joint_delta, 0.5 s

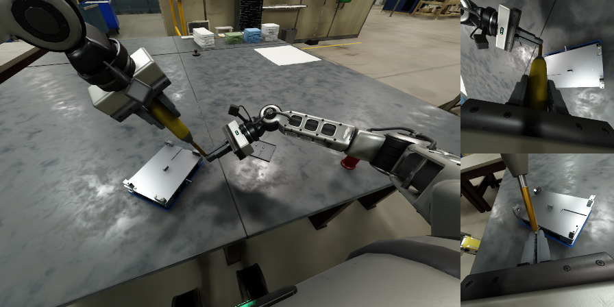R joints 50 48 -63 96 -60 53 -69, 443 -69 100, 0 88 -47, 100 1 0, 2. L joints 120 31 -104 109 101 -59 93, 442 14 258, 30 -35 -89, -18 89 -41, 34. Torso joints 347. Base. Head -18 47. Camera 116 -25 460, 65 -21 -73, -31 -95 0

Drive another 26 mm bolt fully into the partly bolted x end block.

R512497500511495498522502 L501501500501499500501466 B500500500 E500500
